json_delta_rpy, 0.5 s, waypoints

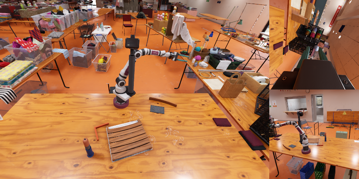R -533 373 486, -59 80 -13, -30 -6 95, 32. Camera 667 728 979, -61 -50 -62, -66 75 5

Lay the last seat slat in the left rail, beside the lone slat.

{"arm": {"position": {"x": 64.1, "y": -7.6, "z": -174.3}, "rotation": {"roll": 4.1, "pitch": -34.0, "yaw": 1.7}}}
